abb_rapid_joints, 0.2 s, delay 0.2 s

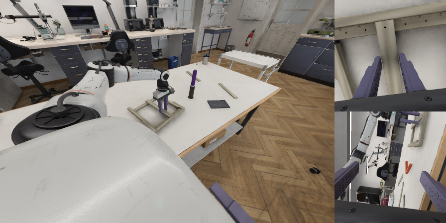R joints 76 47 -128 129 63 29 -103, 250 61 939, 0 100 0, 0 0 -100, 128. L joints 76 75 -91 73 91 -74 99, 434 568 795, 0 0 -100, -98 -21 0, 37. Torso joints 336. Base. Head 55 42. Camera 118 68 1311, 43 61 -67, 82 -57 0
T_ROB_R: MoveAbsJ [75.8,46.5,-128.0,128.9,62.6,28.7,-103.1], vmax, fine, tool0;
T_ROB_R: g_MoveTo 128.0;
T_ROB_L: MoveAbsJ [75.5,75.0,-91.4,72.7,90.9,-74.3,99.5], vmax, fine, tool0;
T_ROB_L: g_MoveTo 36.6;
Set_torso [335.5];
Set_base [0.0,0.0,0.0];
Set_head [55.1,42.0];

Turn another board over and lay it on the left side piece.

T_ROB_L: MoveAbsJ [75.5,75.0,-91.3,72.7,91.1,-74.3,99.4], vmax, fine, tool0;
T_ROB_L: g_MoveTo 47.8;
Set_base [0.2,0.0,0.0];
